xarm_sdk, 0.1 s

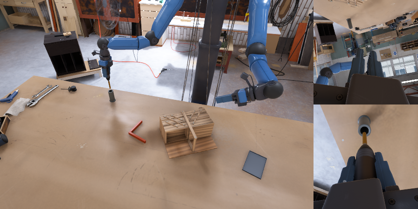R 404 -652 240, 0 -11 -99, 100 0 0, 33. L 632 90 359, -4 -88 -47, 88 -25 40, 10. Base. Camera 1379 -2 948, -72 -21 -67, -28 96 -1
right.set_servo_cartesian([404.1, -652.2, 240.4, -179.7, 6.4, 90.1])
right.set_gripper_position(296)
left.set_servo_cartesian([632.3, 90.3, 358.5, 139.6, 51.9, 40.3])
left.set_gripper_position(89)
base.move(0.0, 0.0, 0.0)

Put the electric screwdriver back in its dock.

right.set_servo_cartesian([404.3, -652.3, 239.1, -179.8, 6.4, 90.1])
right.set_gripper_position(0)
left.set_servo_cartesian([632.1, 90.9, 358.6, 139.5, 51.9, 40.3])
left.set_gripper_position(90)
base.move(0.0, 0.1, 0.0)
